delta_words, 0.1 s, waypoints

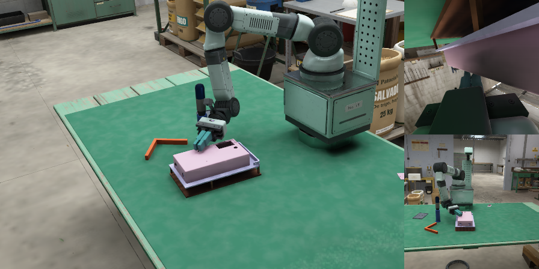R -70 750 1356, -47 20 -86, 88 1 -48, 6. Camera 854, -4 46 89, 100 8 0

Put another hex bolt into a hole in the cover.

R down 2 tipaway 0 close 6
